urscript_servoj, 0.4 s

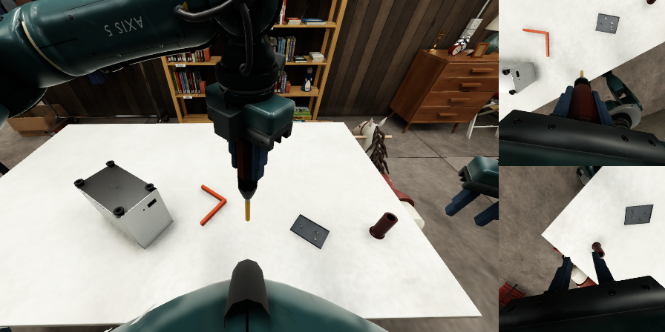R joints 97 95 -93 116 -89 94 51, 330 -450 287, 0 0 -100, 49 87 0, 38. L joints 106 16 -78 106 -70 101 51, 340 1 417, 0 0 -100, -68 -74 0, 34. Torso joints 458. Base. Camera 112 0 631, 73 -1 -69, -1 -100 0
servoj([1.7006, 1.6580, -1.6197, 2.0252, -1.5468, 1.6477, 0.8849]) # right
rq_move(166) # right
servoj([1.8536, 0.2726, -1.3616, 1.8516, -1.2238, 1.7611, 0.8943]) # left
rq_move(177) # left
set_torso([0.458])
set_base([0.000, 0.000, 0.0000])

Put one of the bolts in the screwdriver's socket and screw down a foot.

servoj([1.7001, 1.6592, -1.6203, 2.0247, -1.5474, 1.6466, 0.8832]) # right
servoj([1.8563, 0.2685, -1.3610, 1.8473, -1.2214, 1.7648, 0.8934]) # left
rq_move(255) # left
set_base([0.000, 0.040, -0.0014])
